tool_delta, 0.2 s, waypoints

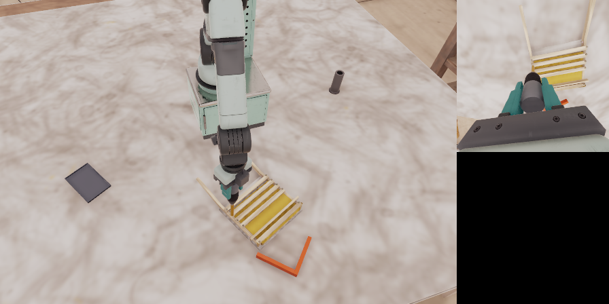R 12 816 514, -1 100 1, 74 0 67, 36. Camera 1010, 0 78 62, 100 0 0

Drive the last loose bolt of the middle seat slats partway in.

R500500499500500500464
